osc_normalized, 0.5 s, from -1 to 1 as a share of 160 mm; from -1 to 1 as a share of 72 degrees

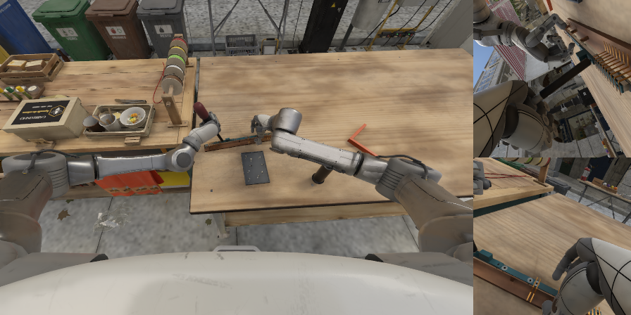R 637 -75 28, -6 26 -97, 98 21 0, 21, tips 15 25 122, 17 77 124, 7 47 80, -11 43 71. L 666 112 127, 99 14 -9, -16 97 -19, 0, tips 23 -67 114, 22 -45 68, 6 -43 69, -11 -39 64. Base. Head 0 58. Camera 124 0 683, 53 0 -85, 0 -100 0

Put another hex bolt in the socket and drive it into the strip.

[0.000, 0.000, 0.000, 0.000, 0.000, 0.000, 0.60, 0.000, 0.000, 0.000, 0.000, 0.000, 0.000, 0.000, 0.000, 0.000, 0.000, 0.000, 0.000, -0.017, 0.079, -0.035, -0.113, -0.025, 0.001, 1.00, 0.000, 0.000, 0.000, 0.000, 0.000, 0.000, 0.000, 0.000, 0.000, 0.000, 0.000, 0.000, 0.000, 0.000, 0.000, 0.000, 0.000]
